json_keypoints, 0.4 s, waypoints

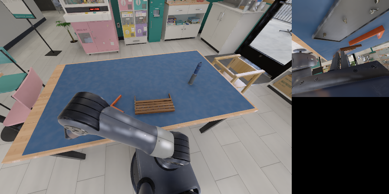R 317 299 60, 32 -77 -55, 93 36 4, 6. Base. Camera 13 140 687, 59 -12 -80, -20 -98 0
{"arm": {"points": [278.7, 391.2, 126.3, 304.8, 294.1, 59.4, 329.3, 303.6, 60.4]}, "base": [0.0, 0.0, 0.000]}

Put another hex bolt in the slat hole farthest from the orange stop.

{"arm": {"points": [303.7, 261.5, 157.8, 310.7, 183.9, 65.7, 335.4, 185.0, 70.0]}, "base": [0.0, -0.2, 0.000]}
